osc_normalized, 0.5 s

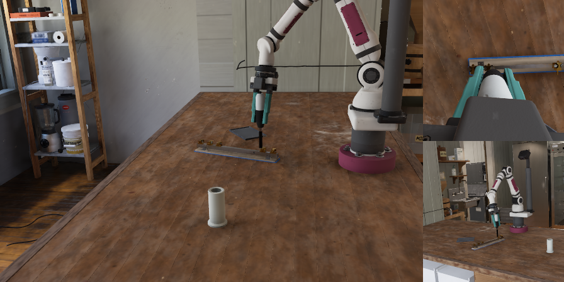R 341 -17 138, 10 24 -97, 91 -41 0, 30. Camera 206 1356 516, 20 -93 -31, -98 -20 -4

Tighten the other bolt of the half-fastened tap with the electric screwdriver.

[-0.001, -0.005, -0.013, 0.000, 0.000, 0.000, 1.00]
